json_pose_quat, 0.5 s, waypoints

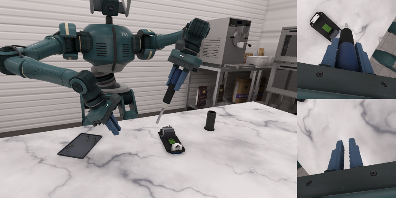R 502 -84 71, 1 47 -88, 80 -54 -28, 11. L 533 126 233, -11 -32 -94, -94 -27 20, 31. Base. Camera 1051 -213 373, -86 40 -31, 41 91 4
{"right": {"position": [0.502, -0.084, 0.071], "rotation": [0.215, -0.869, -0.430, -0.114], "gripper": 0.011}, "left": {"position": [0.533, 0.126, 0.233], "rotation": [0.164, 0.795, -0.581, 0.053], "gripper": 0.031}, "base": [0.000, 0.000, 0.000]}

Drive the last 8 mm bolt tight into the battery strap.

{"right": {"position": [0.482, -0.203, 0.062], "rotation": [0.069, -0.962, -0.262, -0.024]}, "left": {"position": [0.555, 0.145, 0.221], "rotation": [0.268, 0.584, -0.748, 0.165], "gripper": 0.001}}
